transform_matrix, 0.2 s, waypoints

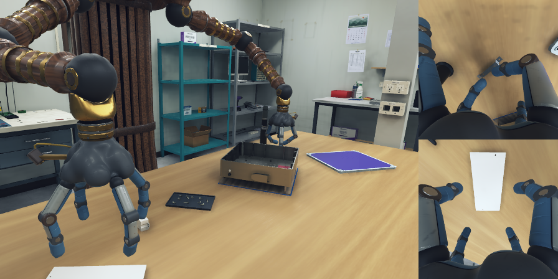R 735 -494 894, 0 0 -100, -5 100 0, 149, tips 0 -85 179, 84 0 179, 0 84 179, -84 0 179. L 457 632 795, -1 0 -100, 84 54 -1, 23, tips 0 24 163, 139 0 163, 0 -19 161, -139 0 163. Base. Camera 1220 -706 1198, -67 70 -25, 72 70 1
right matrix: -0.999 -0.050 -0.004 0.735 -0.050 0.999 -0.002 -0.494 0.004 -0.001 -1.000 0.894; gripper: 0.149; thumb: 0.000 -0.085 0.179; index: 0.084 0.000 0.179; middle: 0.000 0.084 0.179; ring: -0.084 0.000 0.179
left matrix: -0.537 0.843 -0.007 0.457 0.843 0.537 -0.001 0.632 0.003 -0.006 -1.000 0.795; gripper: 0.023; thumb: 0.000 0.024 0.163; index: 0.139 0.000 0.163; middle: 0.000 -0.019 0.161; ring: -0.139 0.000 0.163
base: 0.000 0.000 0.000

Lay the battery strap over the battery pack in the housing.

right matrix: -0.999 -0.050 -0.003 0.736 -0.050 0.999 -0.001 -0.494 0.003 0.000 -1.000 0.894; gripper: 0.150; index: 0.085 0.000 0.179; middle: 0.000 0.085 0.179; ring: -0.085 0.000 0.179
left matrix: -0.537 0.843 0.000 0.457 0.843 0.537 -0.006 0.632 -0.005 -0.003 -1.000 0.794; gripper: 0.053; thumb: 0.000 0.036 0.166; index: 0.146 0.000 0.158; middle: 0.000 -0.037 0.167; ring: -0.146 0.000 0.157
